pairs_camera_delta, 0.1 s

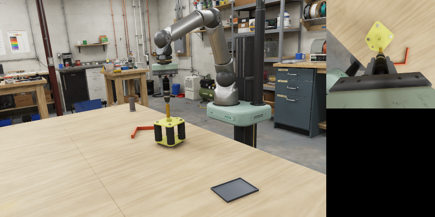R 15 -82 1102, 7 97 25, -100 7 1, 30. Base. Camera 426, -7 -97 -24

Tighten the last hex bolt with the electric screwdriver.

position x=-1 y=+2 z=-1 rotation rx=+0.1 ry=+0.0 rz=+0.0 grip=-29 | base forward=+0 left=+0 turn_left=+0.0
